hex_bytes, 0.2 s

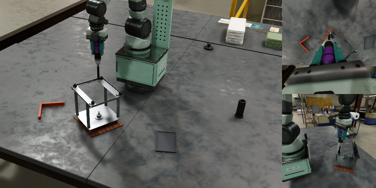R -190 685 1490, 0 100 0, 98 0 -19, 33. Camera 1026, 2 53 85, 100 -4 0

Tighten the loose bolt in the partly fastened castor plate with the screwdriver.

814834734800800800FFF
